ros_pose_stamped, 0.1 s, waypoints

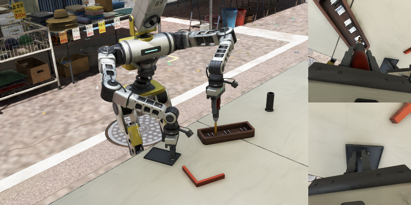R 522 -137 15, 0 0 -100, 75 -66 0, 11. L 514 114 173, 1 1 -100, 49 -87 0, 34. Base. Camera 1668 -806 930, -80 41 -43, 48 87 -6
right_pose: {position: {x: 0.5219, y: -0.1368, z: 0.0150}, orientation: {x: 0.910, y: 0.414, z: -0.002, w: 0.000}}
right_gripper: {position: 0.0111}
left_pose: {position: {x: 0.5135, y: 0.1141, z: 0.1734}, orientation: {x: -0.967, y: -0.253, z: -0.008, w: 0.002}}
left_gripper: {position: 0.0344}
base: {forward: 0.0000, left: 0.0000, turn_left: 0.000}

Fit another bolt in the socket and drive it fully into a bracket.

right_pose: {position: {x: 0.5225, y: -0.1359, z: 0.0141}, orientation: {x: 0.907, y: 0.420, z: 0.001, w: -0.006}}
left_pose: {position: {x: 0.5136, y: 0.1140, z: 0.1746}, orientation: {x: -0.967, y: -0.253, z: -0.008, w: 0.002}}
left_gripper: {position: 0.0246}
base: {forward: 0.0000, left: 0.0001, turn_left: 0.000}
